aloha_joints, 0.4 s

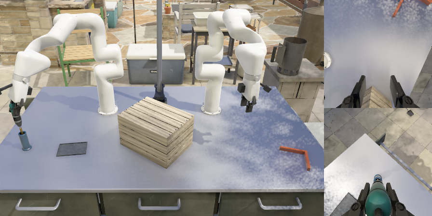R joints 20 -14 -63 130 -24 32 -162, 426 -699 243, 30 -31 -90, -71 -70 0, 34. L joints 1 -24 -15 136 -7 67 -91, 401 431 249, 0 0 -100, 98 17 0, 50. Camera 1581 5 976, -85 1 -53, 1 100 0
[0.016, -0.417, -0.266, 2.372, -0.114, 1.176, -1.581, 0.57, 0.342, -0.245, -1.098, 2.275, -0.423, 0.566, -2.829, 0.38]

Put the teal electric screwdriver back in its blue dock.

[0.016, -0.417, -0.266, 2.372, -0.114, 1.176, -1.581, 0.57, 0.465, -0.113, -1.258, 2.354, -0.273, 0.388, -2.935, 0.00]
